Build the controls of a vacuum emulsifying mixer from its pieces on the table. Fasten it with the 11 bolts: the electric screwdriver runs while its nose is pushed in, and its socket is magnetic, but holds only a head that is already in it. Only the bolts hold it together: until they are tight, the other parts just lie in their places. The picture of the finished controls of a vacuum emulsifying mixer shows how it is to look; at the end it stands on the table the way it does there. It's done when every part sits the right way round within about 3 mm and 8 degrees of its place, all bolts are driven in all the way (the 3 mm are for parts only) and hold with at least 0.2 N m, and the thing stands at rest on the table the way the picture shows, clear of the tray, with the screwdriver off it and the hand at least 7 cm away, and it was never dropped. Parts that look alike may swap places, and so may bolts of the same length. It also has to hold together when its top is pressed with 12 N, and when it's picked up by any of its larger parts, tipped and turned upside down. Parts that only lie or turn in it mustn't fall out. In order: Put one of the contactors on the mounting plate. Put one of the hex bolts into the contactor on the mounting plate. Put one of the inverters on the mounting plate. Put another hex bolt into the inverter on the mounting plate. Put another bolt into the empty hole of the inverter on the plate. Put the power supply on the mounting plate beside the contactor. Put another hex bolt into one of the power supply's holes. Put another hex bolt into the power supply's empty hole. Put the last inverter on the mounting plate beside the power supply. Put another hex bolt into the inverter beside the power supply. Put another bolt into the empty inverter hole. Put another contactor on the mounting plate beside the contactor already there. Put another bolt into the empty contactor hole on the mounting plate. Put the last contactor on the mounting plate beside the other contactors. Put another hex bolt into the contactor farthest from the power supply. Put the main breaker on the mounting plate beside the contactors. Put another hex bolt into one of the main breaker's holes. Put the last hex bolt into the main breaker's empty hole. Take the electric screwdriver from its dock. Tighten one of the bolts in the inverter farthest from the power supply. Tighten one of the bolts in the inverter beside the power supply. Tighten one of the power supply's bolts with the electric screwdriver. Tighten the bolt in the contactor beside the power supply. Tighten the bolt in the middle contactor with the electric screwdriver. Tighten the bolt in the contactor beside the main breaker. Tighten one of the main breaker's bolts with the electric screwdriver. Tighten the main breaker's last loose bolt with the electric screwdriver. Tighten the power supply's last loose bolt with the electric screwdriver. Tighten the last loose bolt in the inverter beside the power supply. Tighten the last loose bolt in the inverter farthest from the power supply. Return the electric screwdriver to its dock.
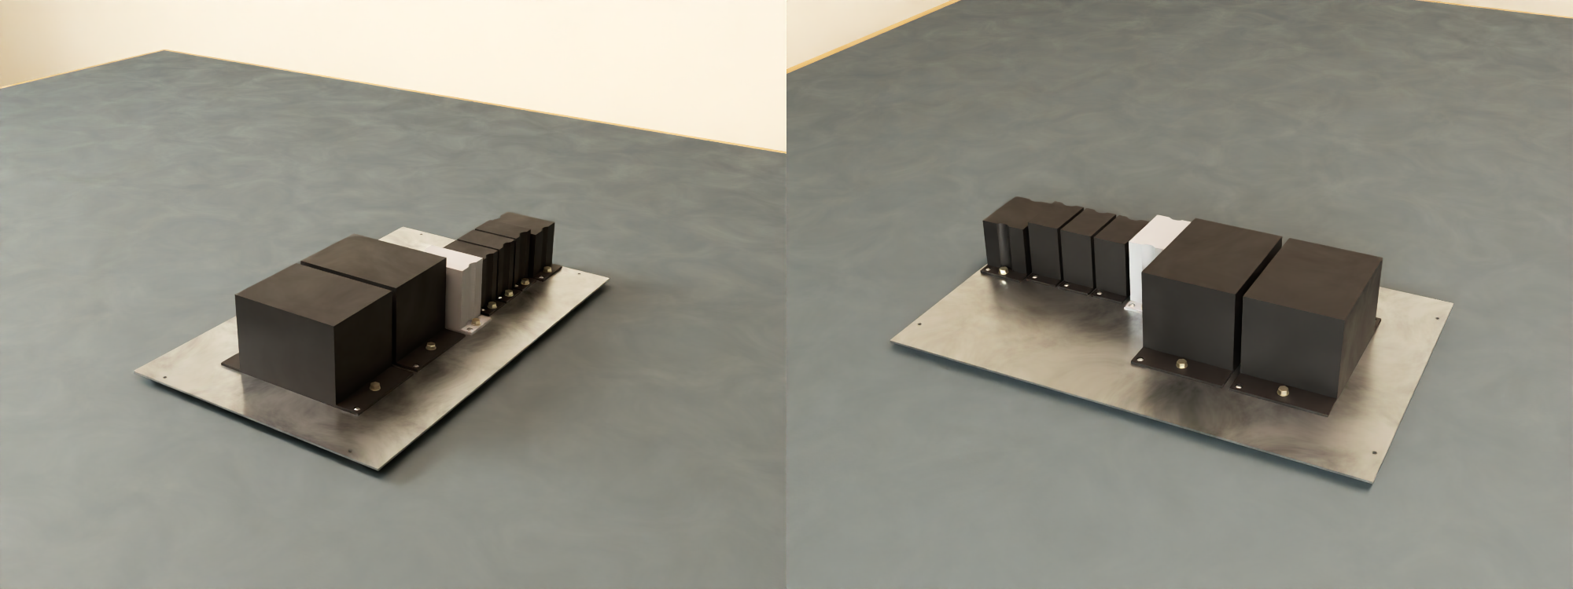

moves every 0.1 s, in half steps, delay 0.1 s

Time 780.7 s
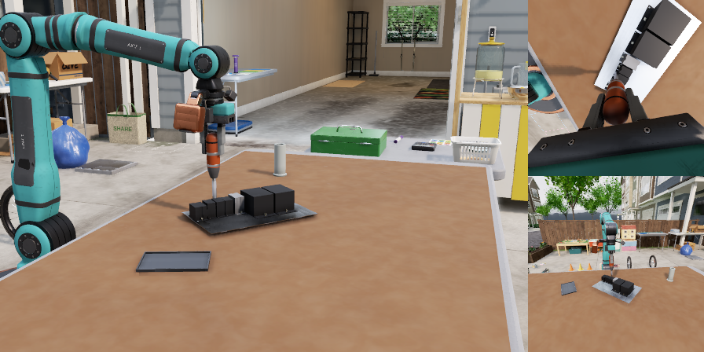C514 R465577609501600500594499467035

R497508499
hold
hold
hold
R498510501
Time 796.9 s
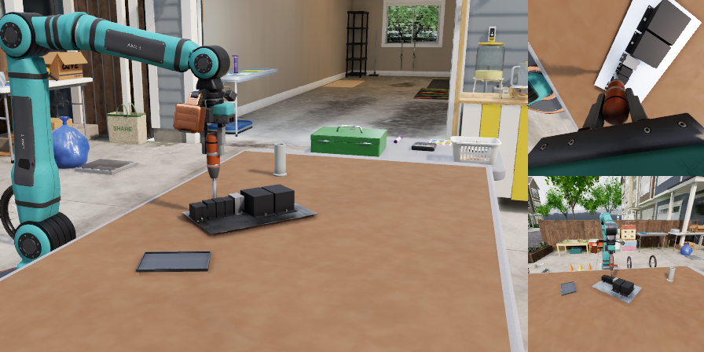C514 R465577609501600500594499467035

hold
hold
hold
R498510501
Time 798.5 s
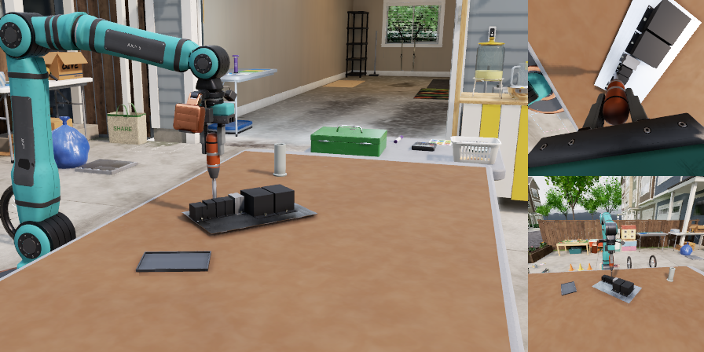C514 R465577609501600500594499467035

hold
hold
hold
hold
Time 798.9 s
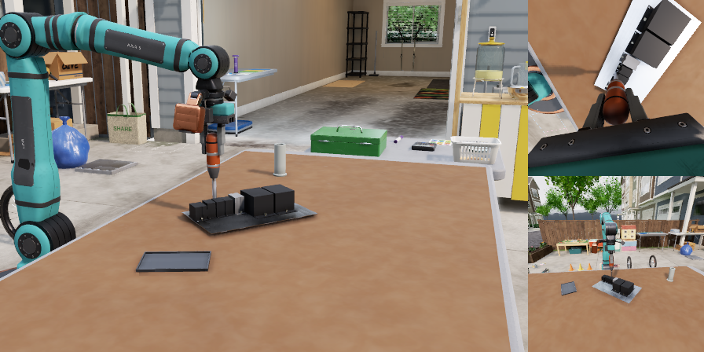C514 R465577609501600500594499467035

hold
R498506501
R500498500
R497488503
R491480508
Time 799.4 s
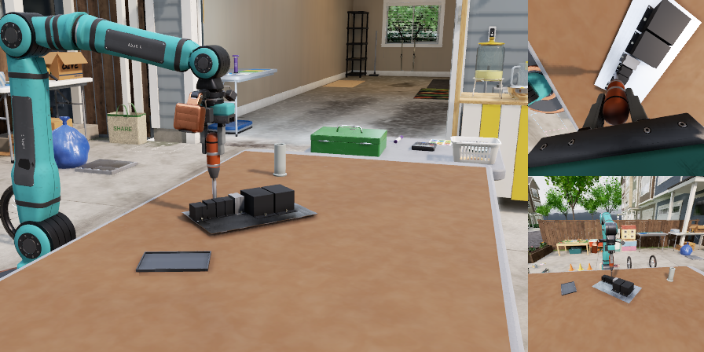C514 R465576609500600500594500467035

R487478515
R486480517
R489486516
hold
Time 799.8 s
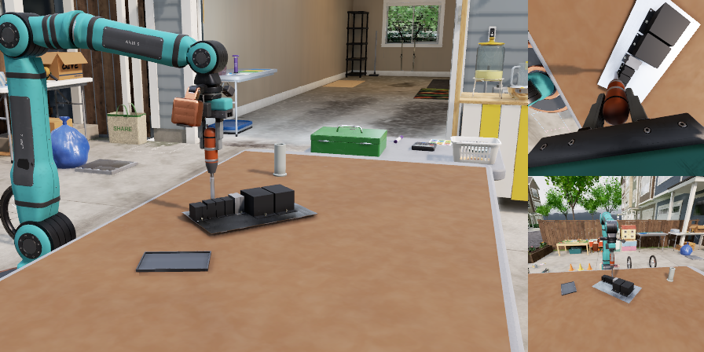C514 R463574612501600500594499467035

R497494503
hold
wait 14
R501498493
R507500486
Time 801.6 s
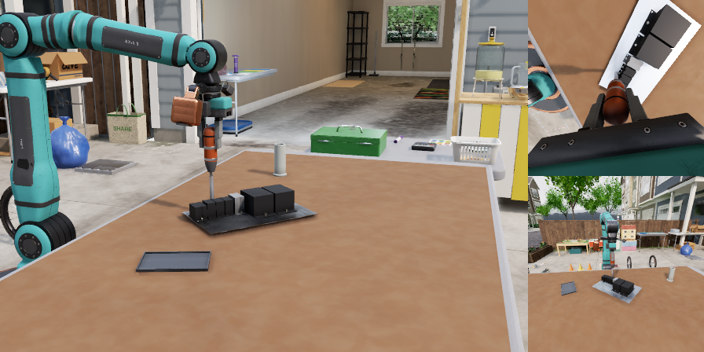C514 R463573612500600500594499467035

R508502483
R506504489
R502506495
R499504498
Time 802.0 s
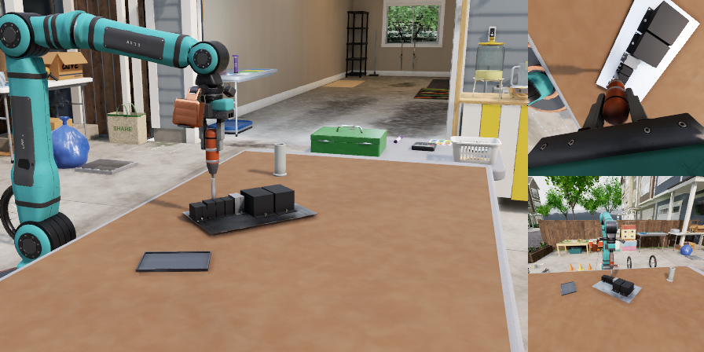C514 R465575609500600500594500467035

R498502501
R498498501
hold
hold
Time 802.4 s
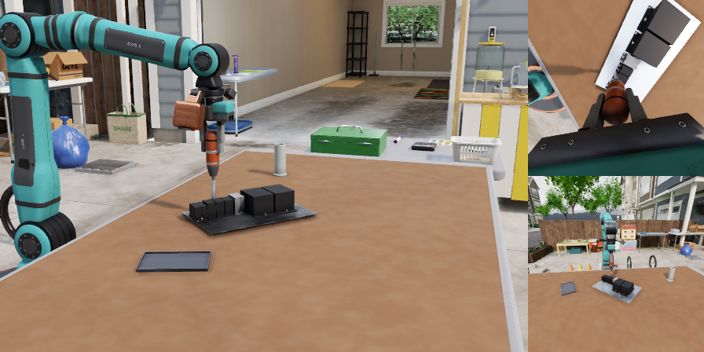C514 R465576609500600500594500467035

hold
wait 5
R500498500
R499498498
R497500499
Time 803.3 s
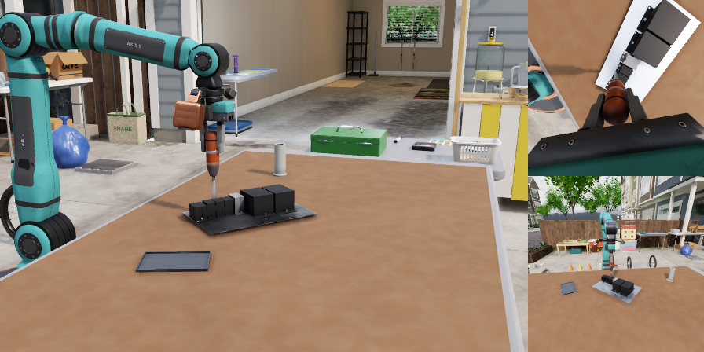C514 R465576609500600500594499467035

hold
R496500500
R497502499
hold
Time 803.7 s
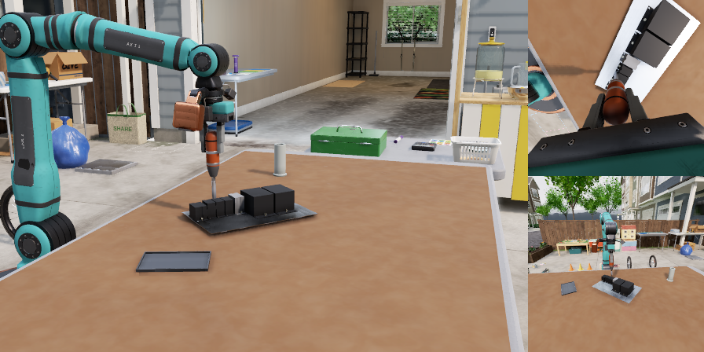C514 R465576609501600500594499467035

R499504498
hold
R497504499
R497504499
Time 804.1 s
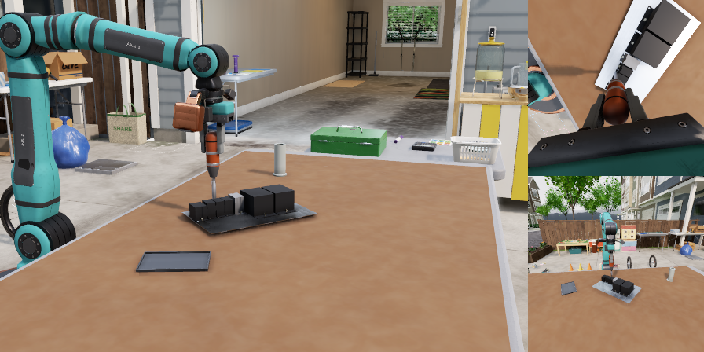C514 R465576609501600501594499467035

hold
hold
hold
R498504501
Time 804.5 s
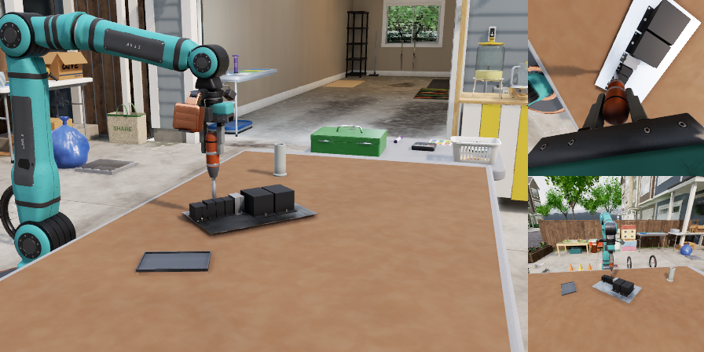C514 R465576609501600501594499467035

hold
hold
R497504499
R497506499
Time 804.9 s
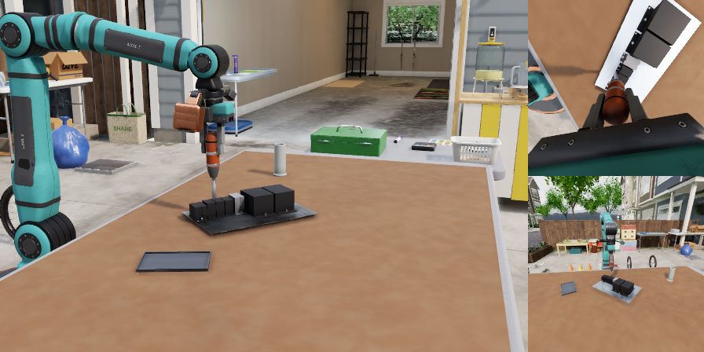C514 R465577609501600501594499467035

hold
R496506500
hold
R497506499
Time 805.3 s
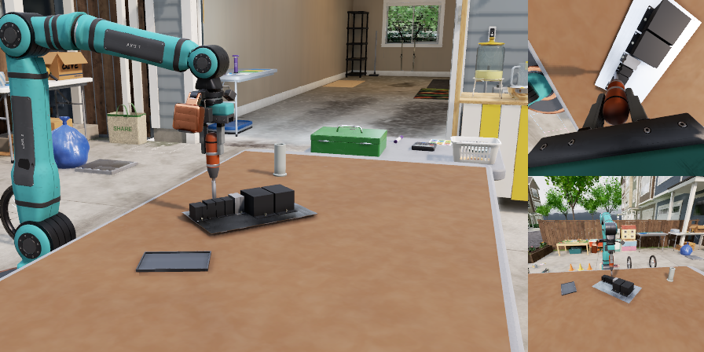C514 R465577609501600501594499467035

hold
R497508499
hold
hold
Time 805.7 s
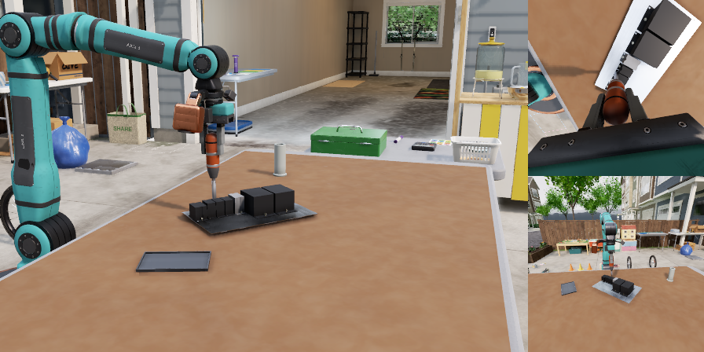C514 R465577609501600501594499467035

R498508501
hold
hold
R498506501
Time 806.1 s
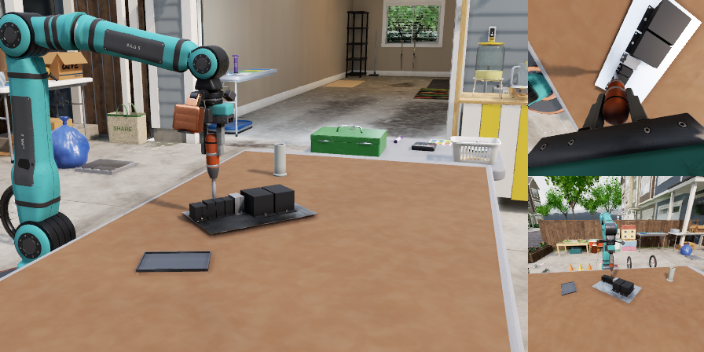C514 R465577609501600500594499467035

hold
R498506501
hold
hold
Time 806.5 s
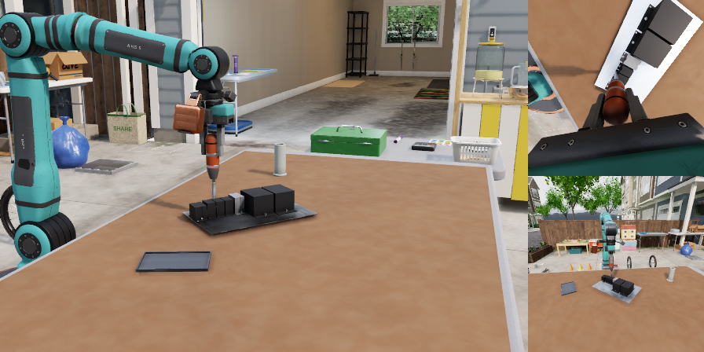C514 R465578609501600500594499467035

R498506501
hold
hold
R497506499
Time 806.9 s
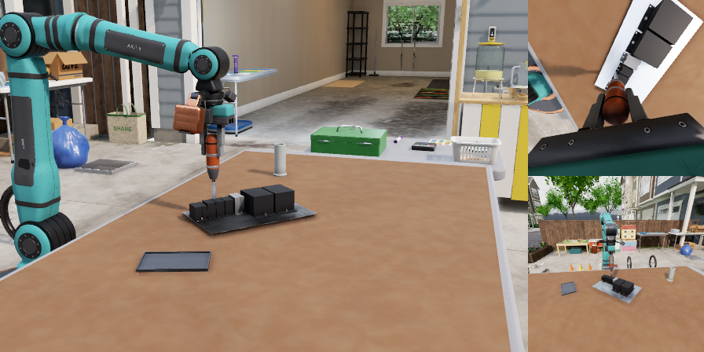C514 R465578609501600500594500467035

hold
R500506500
hold
hold
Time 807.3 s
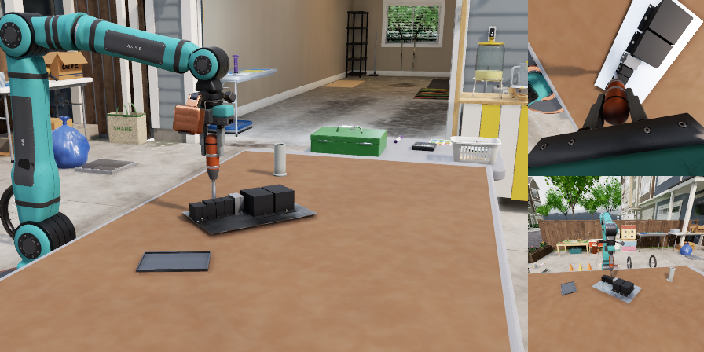C514 R465578609500600500594500467035

hold
hold
hold
hold
